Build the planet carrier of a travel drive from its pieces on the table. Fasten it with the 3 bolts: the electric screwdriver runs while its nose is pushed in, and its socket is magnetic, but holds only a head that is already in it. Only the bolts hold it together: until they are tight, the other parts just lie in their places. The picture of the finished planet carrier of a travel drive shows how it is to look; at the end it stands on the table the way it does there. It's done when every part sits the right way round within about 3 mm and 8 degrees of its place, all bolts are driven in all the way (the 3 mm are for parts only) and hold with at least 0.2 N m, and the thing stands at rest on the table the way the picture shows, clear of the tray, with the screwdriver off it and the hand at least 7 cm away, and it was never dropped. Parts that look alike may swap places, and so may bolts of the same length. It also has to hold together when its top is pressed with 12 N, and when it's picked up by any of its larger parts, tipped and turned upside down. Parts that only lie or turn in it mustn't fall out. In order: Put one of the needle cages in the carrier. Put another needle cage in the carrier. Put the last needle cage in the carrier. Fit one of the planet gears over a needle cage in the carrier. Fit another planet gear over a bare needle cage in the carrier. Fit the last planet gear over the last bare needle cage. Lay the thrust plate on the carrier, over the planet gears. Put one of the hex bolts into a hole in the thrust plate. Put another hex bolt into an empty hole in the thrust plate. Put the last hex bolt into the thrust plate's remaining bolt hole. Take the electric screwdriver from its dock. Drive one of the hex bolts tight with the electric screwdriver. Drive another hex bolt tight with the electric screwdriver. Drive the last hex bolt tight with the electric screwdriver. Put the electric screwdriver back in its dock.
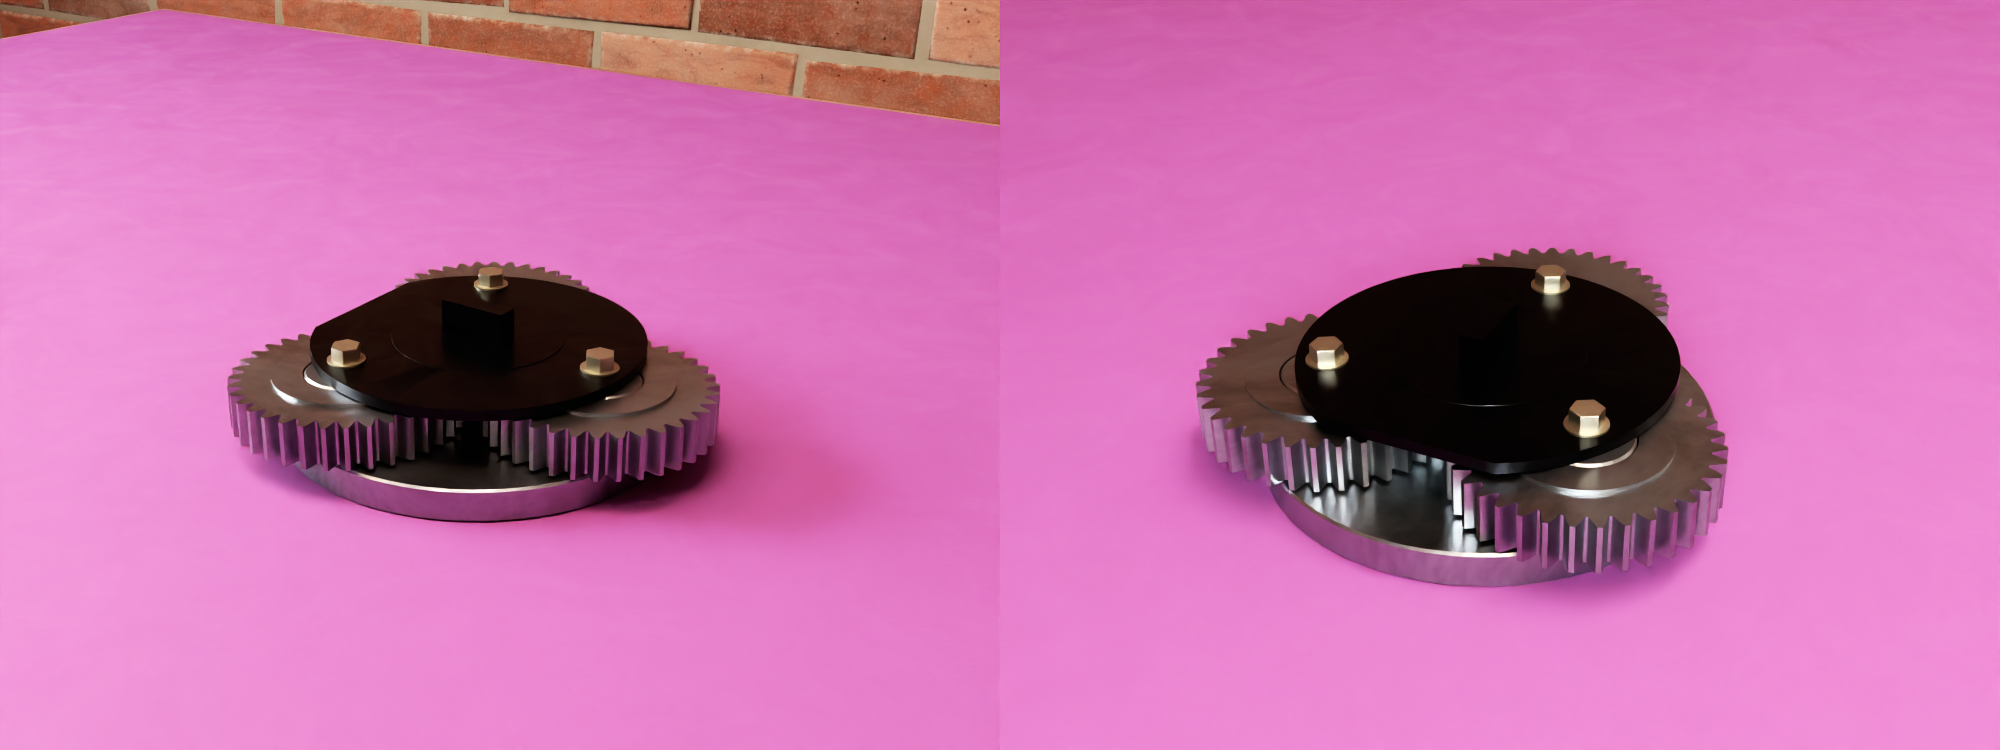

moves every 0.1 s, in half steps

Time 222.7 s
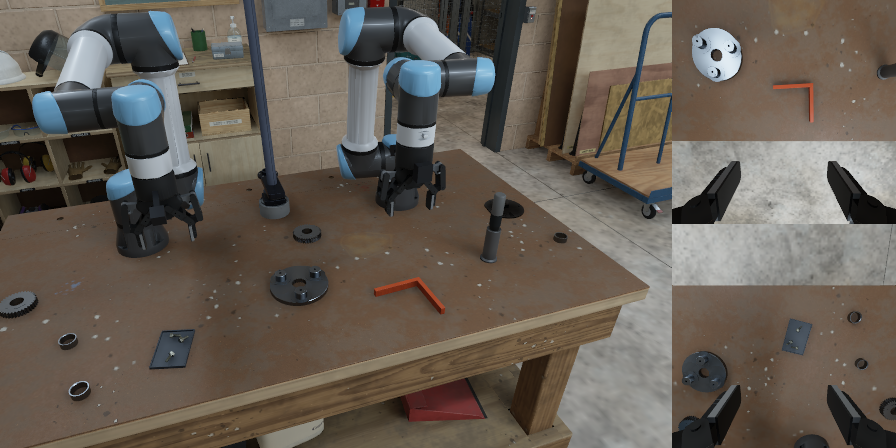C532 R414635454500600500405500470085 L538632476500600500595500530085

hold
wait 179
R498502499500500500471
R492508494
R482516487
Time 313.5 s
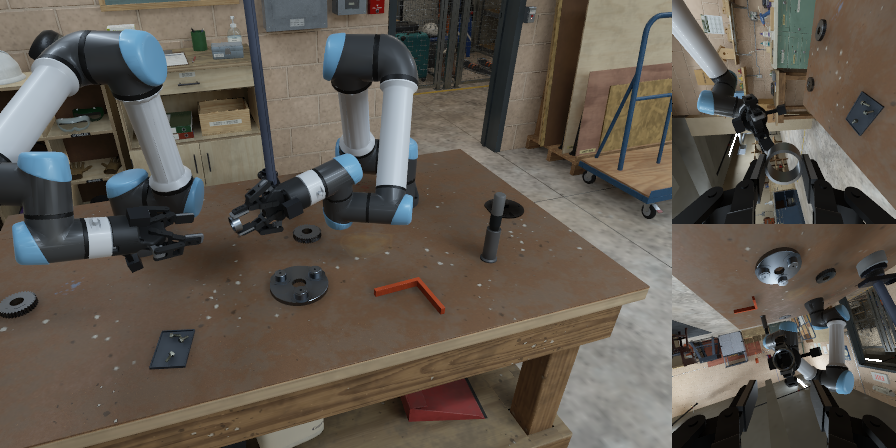C532 R425632462582526552454474585056 L446637475417519447518598508037

R492504507478500534500 L516526527488506464500
R492504507478500534500 L514526526490508465500
R494502508478500534500 L512526526490508465500
R492502507478502534500 L515526525490508465500
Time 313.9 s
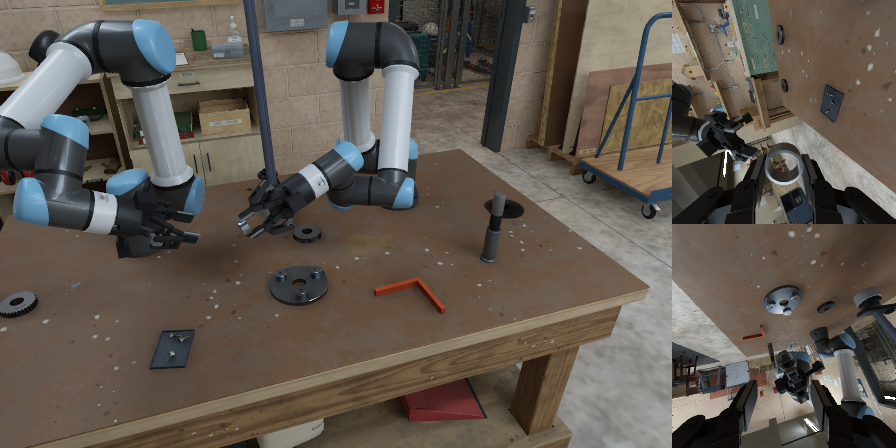C532 R423633464572552546460477589056 L449643481422536449543590497037

R490502507478502534500 L515528525490510465500
R492502507479500532500 L512530526490512465500
R492502507479500532500 L509532524489512466500
R492502507478500534500 L509532524491512467500
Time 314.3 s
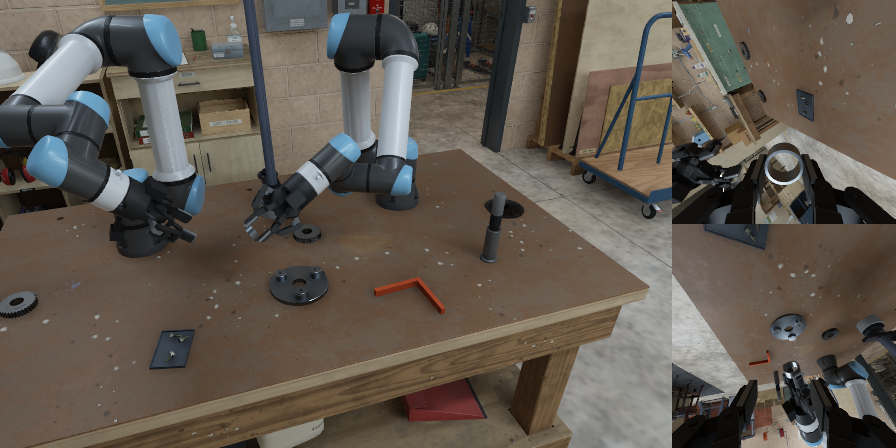C532 R421633465557573536465482592056 L452650486428550452563576485037

R492502507478500534500 L510530527492514465500
R492502507479500532500 L510530527494516466500
R492502507479500532500 L511530525494516466500
R492500507478500534500 L511532525493518468500
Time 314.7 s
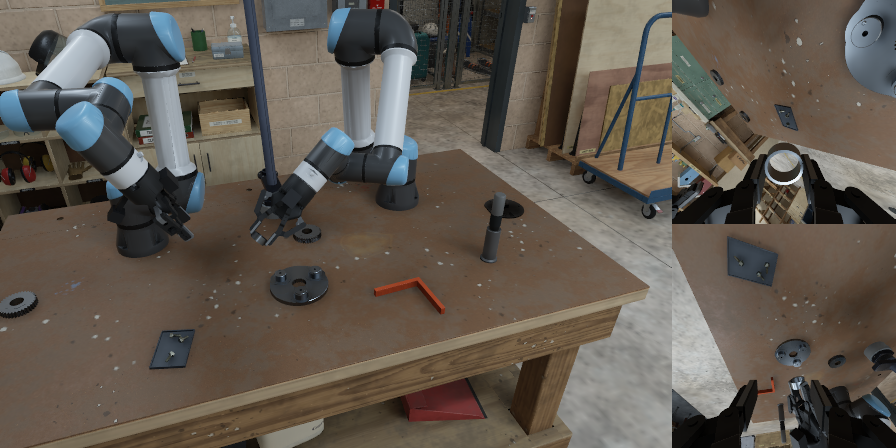C532 R419634467538589524468488594056 L454657492437564457577557472037

R492500507478500534500 L510532527493518468500
R490500507479500532500 L508532526495520469500
R490500507479500532500 L509530524496520470500
R492500507479500530500 L510532522496520470500
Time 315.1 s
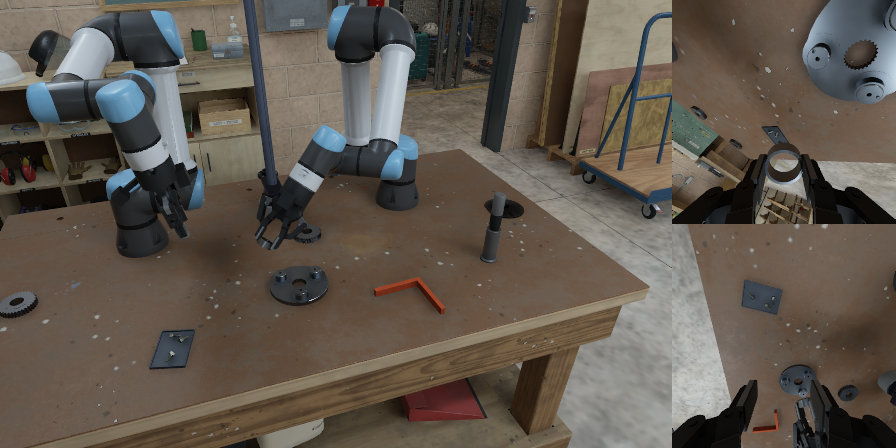C532 R417634468515598509470496595056 L456664497446576463583538458037

R493500506482500529500 L508534521496522470500
R494502504487500523500 L508534521496522470500
R498500504491500514500 L508530521498522471500
R499500502495500506500 L506532520500524471500
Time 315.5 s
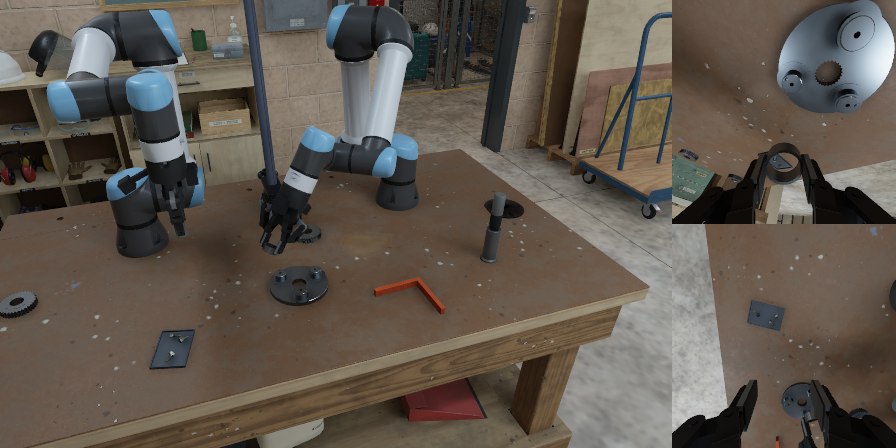C532 R416634469501600501471500596056 L457671502459586469580518443037

R499500502 L507534519500524471500
L506534520502524472500
L504530520501526474500
L505532518503526475500
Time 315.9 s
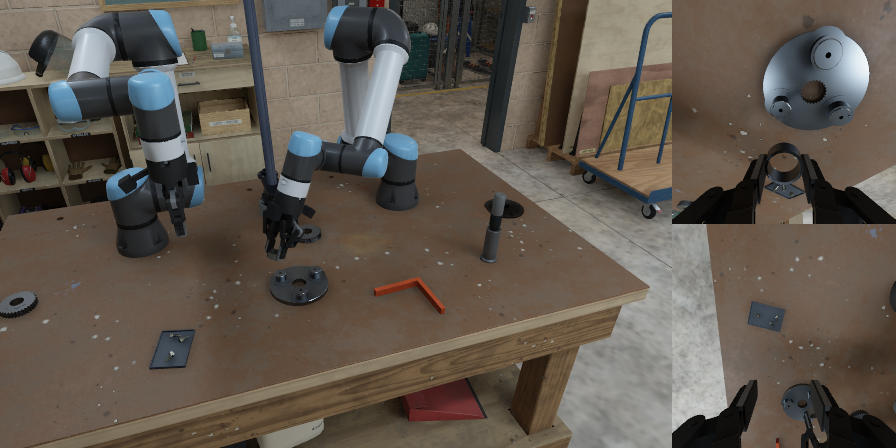C532 R416634469501600500471500596056 L458678506471593476569503428037

L505534518504526473500
L506534516505526474500
L507534514506526477500
L506536511506526478500
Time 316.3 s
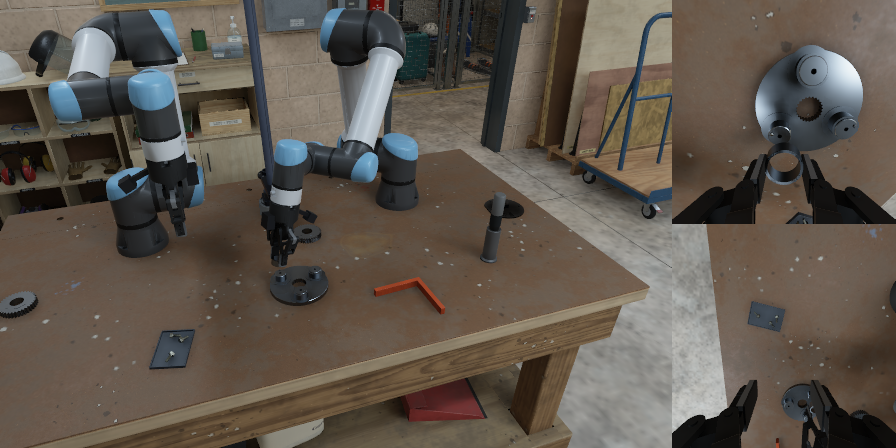C532 R416634469501600500471500596056 L460686509485598485553495416037

L504534511506524478500
L501526507505518485500
L499516502504512491500
L500508500503506495500
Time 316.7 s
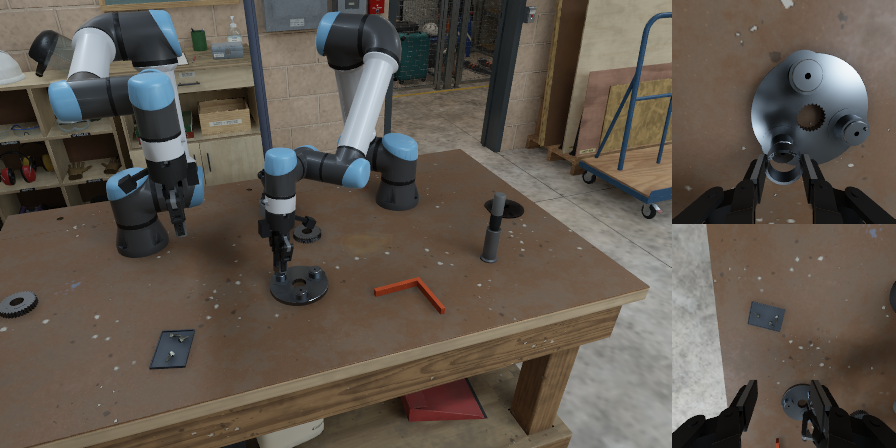C532 R416634469501600500471500596056 L460691510494599489542493410037

L500502500
hold
hold
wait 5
L500502500
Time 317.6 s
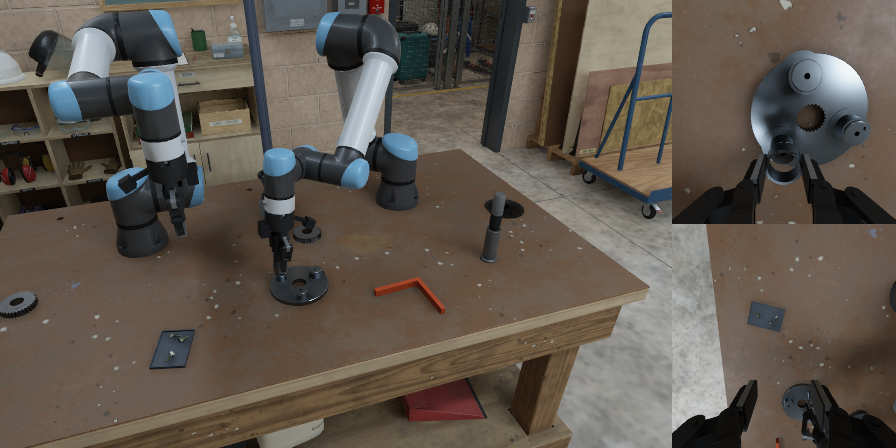C532 R416634469501600500471500596056 L460691510494599489542493409037

L500504500499500502500
L499508502
L499510502
L500510500
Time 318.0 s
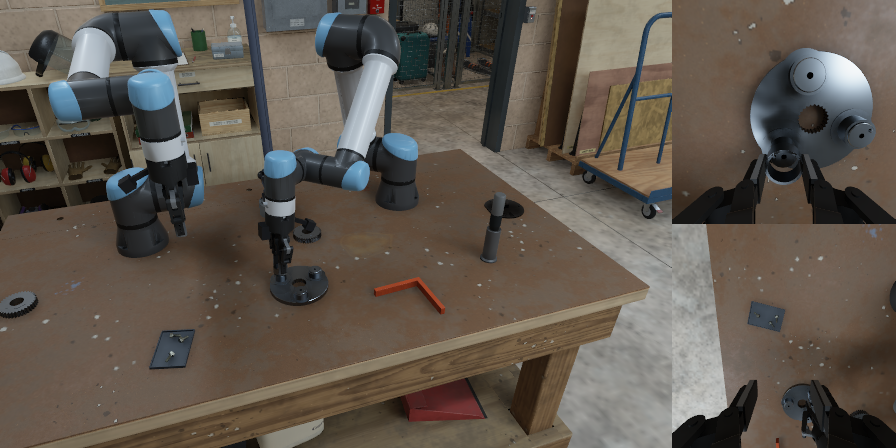C532 R416634469501600500471500596056 L460693510494599489542493409037

L500508500
L500506500
L500506500503500499500
L501506498506500496500
